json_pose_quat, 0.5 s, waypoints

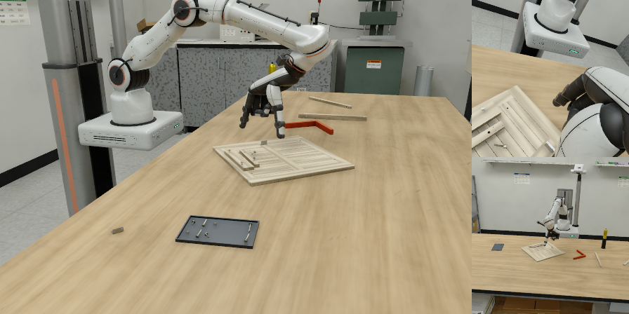R 586 -133 835, -9 -15 -98, -87 49 0, 94, tips 21 -13 176, 22 144 178, 8 62 105, -14 57 94, -30 56 85. Base. Camera 856 -1277 1167, -28 90 -34, 96 29 -1
{"arm": {"position": [0.586, -0.133, 0.835], "rotation": [0.077, 0.504, -0.859, 0.043], "gripper": 0.094, "thumb": [0.021, -0.013, 0.176], "index": [0.022, 0.144, 0.178], "middle": [0.008, 0.062, 0.105], "ring": [-0.014, 0.057, 0.094], "little": [-0.030, 0.056, 0.085]}, "base": [0.000, 0.000, 0.000]}

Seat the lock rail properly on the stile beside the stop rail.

{"arm": {"position": [0.579, -0.213, 0.835], "rotation": [0.023, 0.368, -0.930, 0.013], "gripper": 0.095, "thumb": [0.022, -0.013, 0.176], "index": [0.022, 0.146, 0.177]}}
